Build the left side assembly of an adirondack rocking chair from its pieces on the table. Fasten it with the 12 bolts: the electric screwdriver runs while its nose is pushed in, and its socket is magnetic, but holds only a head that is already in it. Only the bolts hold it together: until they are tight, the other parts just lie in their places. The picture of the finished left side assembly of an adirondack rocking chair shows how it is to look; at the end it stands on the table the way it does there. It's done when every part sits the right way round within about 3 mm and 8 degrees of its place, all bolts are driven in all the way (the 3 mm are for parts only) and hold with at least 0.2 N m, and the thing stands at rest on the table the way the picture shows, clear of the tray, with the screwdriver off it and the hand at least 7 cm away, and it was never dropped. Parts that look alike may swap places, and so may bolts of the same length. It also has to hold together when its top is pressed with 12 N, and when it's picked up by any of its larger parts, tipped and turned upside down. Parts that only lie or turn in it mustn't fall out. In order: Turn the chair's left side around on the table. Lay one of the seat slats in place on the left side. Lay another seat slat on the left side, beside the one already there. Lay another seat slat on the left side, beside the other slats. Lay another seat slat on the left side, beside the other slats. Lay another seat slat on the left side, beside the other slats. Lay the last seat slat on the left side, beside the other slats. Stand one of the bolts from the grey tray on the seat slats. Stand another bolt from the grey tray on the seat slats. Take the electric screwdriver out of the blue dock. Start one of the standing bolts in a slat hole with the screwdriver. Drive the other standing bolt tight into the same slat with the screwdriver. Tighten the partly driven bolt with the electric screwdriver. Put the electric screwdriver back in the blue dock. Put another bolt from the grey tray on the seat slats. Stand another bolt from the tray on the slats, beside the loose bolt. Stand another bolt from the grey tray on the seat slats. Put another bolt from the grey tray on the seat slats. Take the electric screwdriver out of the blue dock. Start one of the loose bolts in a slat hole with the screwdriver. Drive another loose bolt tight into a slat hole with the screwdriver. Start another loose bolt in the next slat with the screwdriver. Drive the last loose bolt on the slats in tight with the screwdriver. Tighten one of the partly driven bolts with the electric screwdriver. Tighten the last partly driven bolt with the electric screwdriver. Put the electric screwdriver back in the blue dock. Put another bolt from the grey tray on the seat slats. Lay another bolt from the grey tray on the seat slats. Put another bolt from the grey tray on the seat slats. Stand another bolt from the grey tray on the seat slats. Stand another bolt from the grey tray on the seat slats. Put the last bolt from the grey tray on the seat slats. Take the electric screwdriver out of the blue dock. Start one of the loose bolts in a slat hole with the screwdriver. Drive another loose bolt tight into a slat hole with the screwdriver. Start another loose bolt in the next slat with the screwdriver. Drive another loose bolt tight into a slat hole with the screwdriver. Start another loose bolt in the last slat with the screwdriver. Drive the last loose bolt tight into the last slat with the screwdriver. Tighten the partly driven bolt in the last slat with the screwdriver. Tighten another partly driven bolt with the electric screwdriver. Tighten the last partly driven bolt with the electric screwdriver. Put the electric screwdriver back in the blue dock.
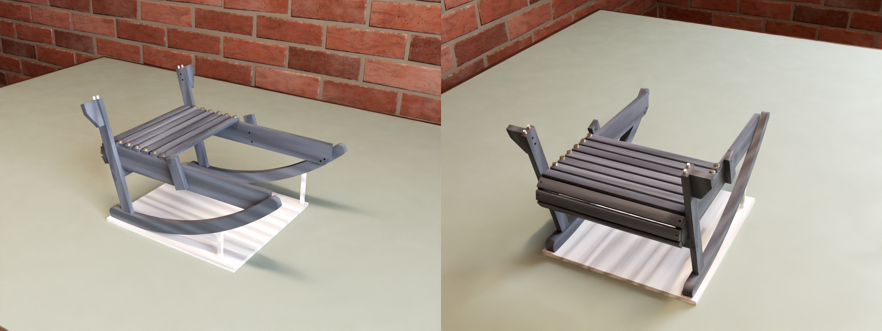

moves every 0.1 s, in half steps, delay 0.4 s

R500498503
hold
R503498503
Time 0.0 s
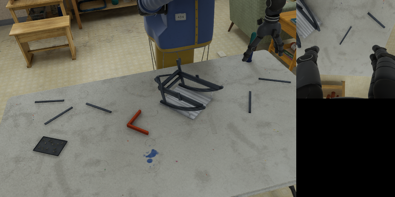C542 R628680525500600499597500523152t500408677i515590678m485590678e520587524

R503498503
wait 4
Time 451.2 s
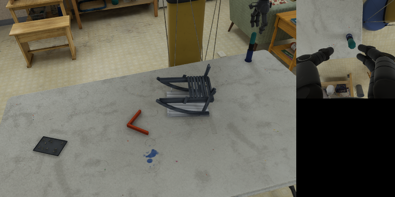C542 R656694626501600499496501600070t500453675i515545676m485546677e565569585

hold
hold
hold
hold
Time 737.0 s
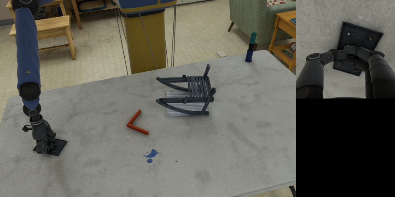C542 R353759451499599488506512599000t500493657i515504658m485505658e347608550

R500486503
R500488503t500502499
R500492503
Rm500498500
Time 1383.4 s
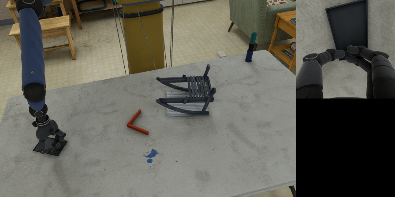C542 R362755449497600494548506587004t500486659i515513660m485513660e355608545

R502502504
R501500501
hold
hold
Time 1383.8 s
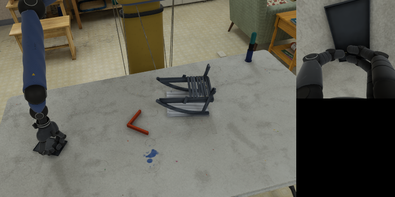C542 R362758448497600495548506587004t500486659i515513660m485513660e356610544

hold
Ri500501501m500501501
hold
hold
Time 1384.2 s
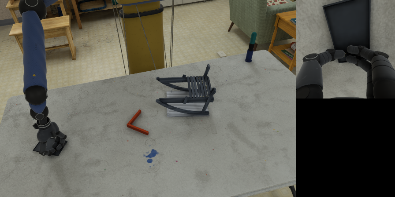C542 R362759448497600495548506588004t500486659i515513659m485513659e357610544

Rm500501502
Rt500501500
R501500501t500505500i500496501m500496501
hold
R500502503t500505500i500496501m500496501
Rt500500499i500500501m500500501
Rt500502498i500499499m500498499
Rt500504497i500497498m500497498
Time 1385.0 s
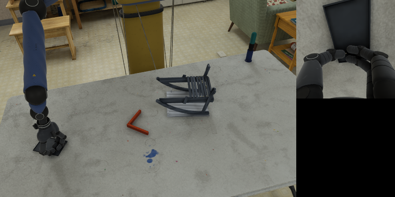C542 R363759448497600495548506588000t500489659i515511660m485511660e357610544

Rt500506497i500496498m500496498
Rt500504498
hold
Ri500498500
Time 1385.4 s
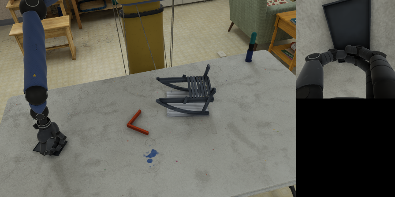C542 R363759448497600495548506588000t500492657i515508659m485507659e357611544

R500498503
hold
hold
hold
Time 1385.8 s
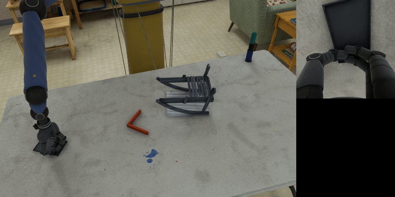C542 R363759448497600495548506588000t500494657i515506658m485507658e357611544

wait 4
R500496503
R500492503
R500488503
R500486503
R502484504m500499500
R503486506t500503499
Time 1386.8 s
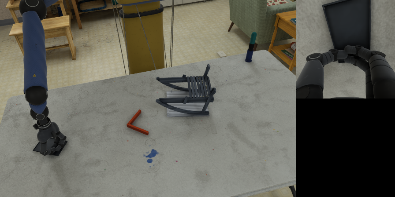C542 R363759448497600495548506588000t500494657i515506658m485506658e357611544

R502488504i500497499m500498500
hold
hold
Rt500502499i500498500m500499500
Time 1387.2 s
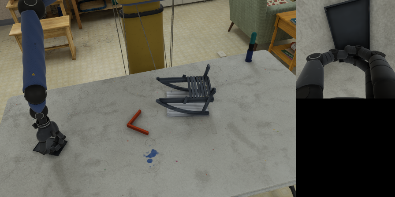C542 R362757448497600494548507587000t500494657i515506658m485505658e356609544

hold
hold
Rt500501500
hold
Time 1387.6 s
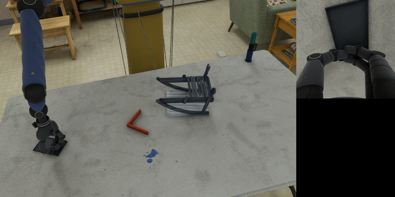C542 R362756448497600494548506587000t500494657i515506659m485505659e355608544

Rm500501500
R503496503t500501499
R509492505t500502499m500499500
R514486508t500503498i500497499m500498499
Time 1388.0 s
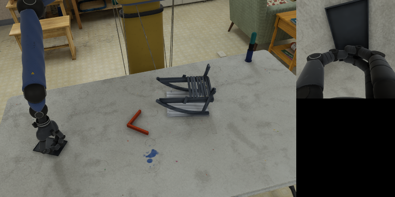C542 R362756448497600494548506587000t500494657i515506659m485504659e355608544

R527478512500502500500
R542470517t500501499i500498499m500499500
R559458522
R571448526501502501500
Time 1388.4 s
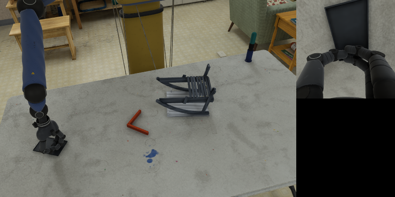C542 R363756449497600494548506587000t500494658i515506659m485505659e355608545

R581444527
R586440529501502499500
R587440530501502499500
R587438530503502500500
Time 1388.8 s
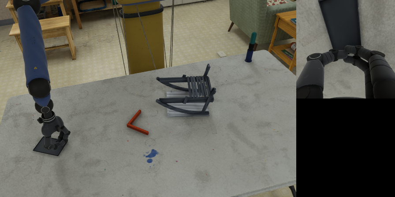C542 R371750451497600494549507587000t500494658i515506659m485504659e351604546

R587438530503502500500
R584442533503504500500e518480484
R584442533
R587440533
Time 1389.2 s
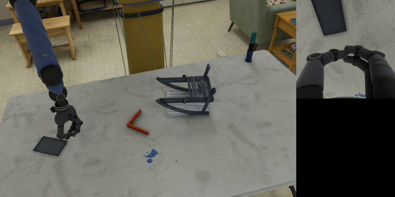C542 R389738457497600494550507586000t500494658i515506659m485504659e348598546

R587444533503502500500
R587450533504504498500
R587456533e536488479
R589464531
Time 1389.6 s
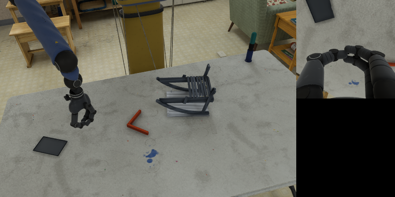C542 R408726463496600495552507585000t500494658i515506659m485504659e350593544

R593476533503502500500
R596490536
R600494537500502500500e559510473
R603496537500502500500
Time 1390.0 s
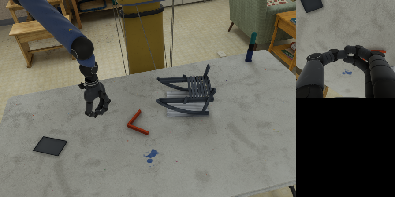C542 R427715469497600496554505584000t500494658i515506659m485504659e355589540

R604496538501502499500e570502473
R602494538501502499500e574482471
R600494537501502499500
R600498537501504499500e576506478
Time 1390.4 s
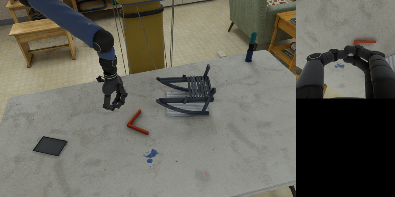C542 R445712475497600497555504584000t500494658i515506659m485504659e366590535

R600500534
R600502534500502500500
R600506537e590496481
R601506535500502500500e594484482
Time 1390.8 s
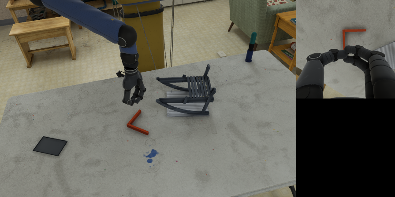C542 R470712483498600497556504583000t500494658i515506659m485504659e381588528

R600508537501502499500
R602512541501502499500
R600514540e589522499
R599516538500502500500
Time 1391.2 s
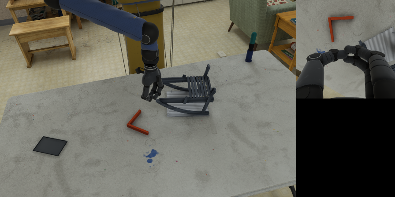C542 R492713490498600498558503581000t500494658i515506659m485504659e399588524

R599518535499504499500
R600522534
R597516531501502499500e592522510
R594514531
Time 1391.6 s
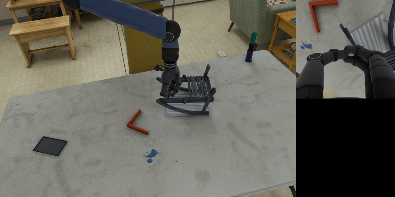C542 R512716497498600499559502581000t500494658i515506659m485504659e419590522

R583510529499502499500
R567506525
R546504521
R530504515
